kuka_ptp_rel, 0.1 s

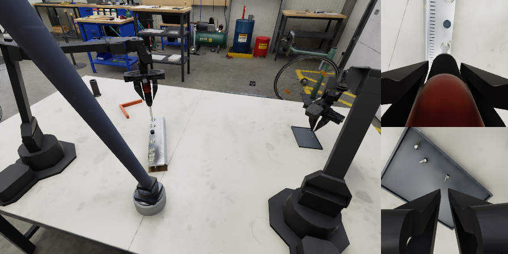R joints -13 21 94 1 66 -151, 479 -567 54, -2 2 -100, -68 -74 0, 8. L joints 52 13 79 1 87 75, 323 131 193, 0 -3 -100, -39 92 -3, 35. Camera -310 -211 571, 77 20 -60, 26 -97 1

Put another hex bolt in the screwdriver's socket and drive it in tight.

R: PTP_REL {A1 0.00, A2 0.00, A3 0.07, A4 0.01, A5 -0.18, A6 5.09}
L: GRIP(23.5)
